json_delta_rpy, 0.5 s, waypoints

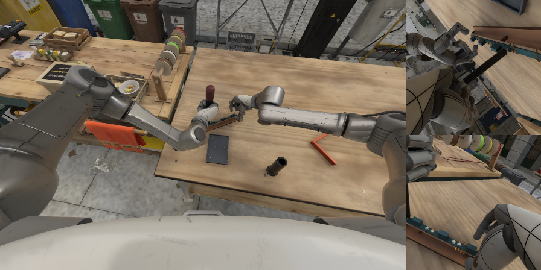R 641 -156 37, -10 24 -97, 92 40 1, 21, tips 15 25 122, 17 77 123, 7 47 80, -11 43 71. L 646 5 139, 93 35 -8, -34 93 13, 0, tips 24 -69 112, 22 -45 68, 6 -43 69, -11 -41 63. Base. Head 0 58. Camera 126 -1 680, 53 0 -85, 0 -100 0

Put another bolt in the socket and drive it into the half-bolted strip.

{"right": {"position": {"x": -0.1, "y": 0.0, "z": 0.1}, "thumb": {"thumb_x": 0.0, "thumb_y": 0.4, "thumb_z": 0.1}, "index": {"index_x": -0.1, "index_y": -0.4, "index_z": 0.0}, "middle": {"middle_x": 0.0, "middle_y": 0.0, "middle_z": 0.1}, "ring": {"ring_x": 0.0, "ring_y": -0.3, "ring_z": -0.6}}, "left": {"position": {"x": -1.9, "y": -0.8, "z": 1.1}, "rotation": {"roll": -0.2, "pitch": 0.3, "yaw": 0.0}, "thumb": {"thumb_x": 0.8, "thumb_y": -2.2, "thumb_z": -1.5}, "index": {"index_x": -0.2, "index_y": 0.2, "index_z": -1.0}, "middle": {"middle_x": -0.1, "middle_y": -4.1, "middle_z": -1.0}, "ring": {"ring_x": -0.3, "ring_y": -1.8, "ring_z": -2.1}}, "base": {"forward": 0.0, "left": 0.1, "turn_left": 0.0}}
